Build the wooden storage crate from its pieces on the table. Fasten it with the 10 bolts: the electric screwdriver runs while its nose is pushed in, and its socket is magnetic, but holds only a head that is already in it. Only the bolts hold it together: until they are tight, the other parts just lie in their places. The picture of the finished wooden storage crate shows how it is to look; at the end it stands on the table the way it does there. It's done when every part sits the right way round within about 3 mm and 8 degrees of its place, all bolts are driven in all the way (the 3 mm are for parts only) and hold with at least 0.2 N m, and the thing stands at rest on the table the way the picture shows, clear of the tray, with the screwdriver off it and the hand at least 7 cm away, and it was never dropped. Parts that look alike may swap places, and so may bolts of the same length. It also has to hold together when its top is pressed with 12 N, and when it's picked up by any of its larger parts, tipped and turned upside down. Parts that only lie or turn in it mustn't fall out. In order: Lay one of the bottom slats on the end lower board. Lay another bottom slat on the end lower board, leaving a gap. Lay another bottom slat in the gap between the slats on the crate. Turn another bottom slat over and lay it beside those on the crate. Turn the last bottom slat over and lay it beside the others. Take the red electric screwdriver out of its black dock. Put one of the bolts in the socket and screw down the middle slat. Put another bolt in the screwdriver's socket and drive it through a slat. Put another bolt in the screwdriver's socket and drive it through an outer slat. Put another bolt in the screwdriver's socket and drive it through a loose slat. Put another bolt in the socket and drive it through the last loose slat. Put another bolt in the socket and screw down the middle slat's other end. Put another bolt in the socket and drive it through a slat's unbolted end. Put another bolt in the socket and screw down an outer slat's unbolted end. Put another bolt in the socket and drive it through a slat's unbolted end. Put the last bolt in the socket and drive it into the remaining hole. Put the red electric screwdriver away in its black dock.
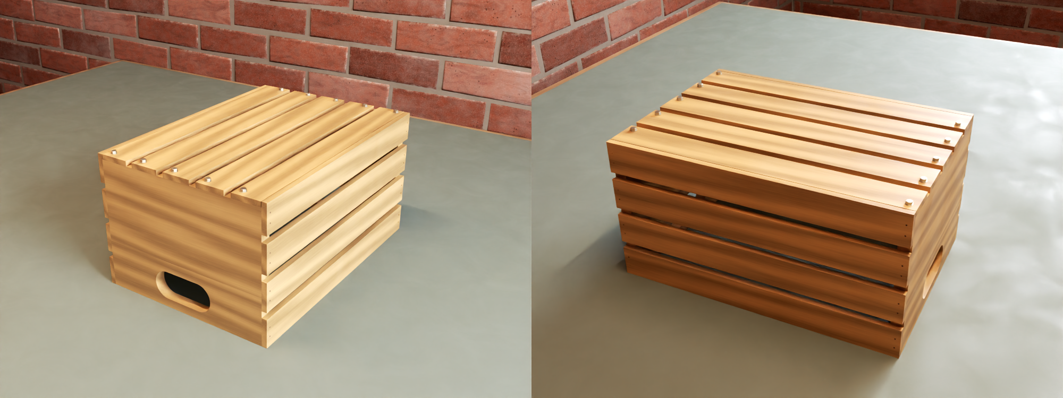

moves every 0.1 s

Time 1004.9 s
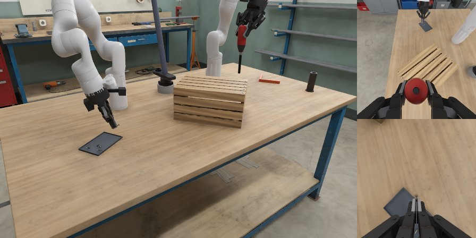C526 R439609466532593516532505405002e391478505 L562539533454584470444500583037e579462634

R551488487511494476500 L456503468
R553492491511495476500 L454503468499500500500
R554494497511495476500 L455505467
R554495502512495476500 L456508468e497508472
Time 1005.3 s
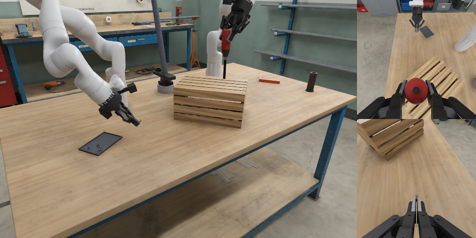C526 R458605462556577530540507409002e381495490 L545541521454584469444500583037e577464624

R553496507512495476500 L458510468
R551497512511495476500 L458510469
R547499519511496476500 L458511470
R543501526511496476500 L459511470
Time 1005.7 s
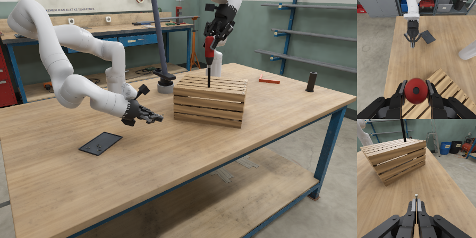C526 R481604468576545547550505414002e375519476 L525547506454584469444500583037e573469610

R539502531511497476500 L462511472
R535503534511497477500 L466511475
R530503533511497479500 L471512479
R525503531510498482500 L475511482
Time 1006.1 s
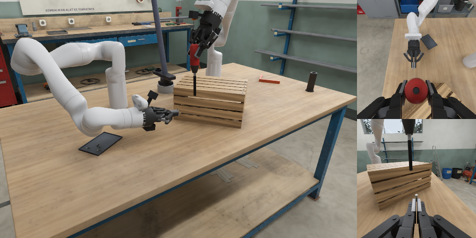C526 R495605482583511555555501417002e372548469 L511552496454584469444500583037e567474598

R520503527507499487500e504547494 L482509485
R517503523504499492500 L486508489499500500500
R514502517502499496500 L493508493
R511501510 L498507498
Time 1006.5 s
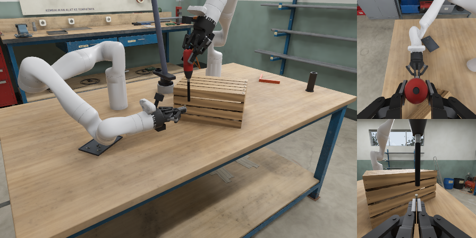C526 R501606490583499557557500417002e374563467 L506555492455583468444501583037e563478593

R507501505 L501504501
R506500505
hold
L500499500
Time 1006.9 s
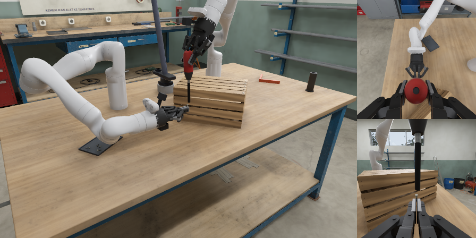C526 R504606492582499557557500418002e376564466 L506557493454583468444501583037e564478593

hold
hold
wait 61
R500500500500500500507
L498500499
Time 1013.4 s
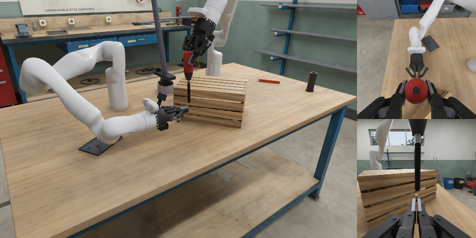C526 R504606491583499556556500417002e375564466 L506557492454583468444501583037e564478593

L495501498
L495503499
L498503499
R500499500 L501502500
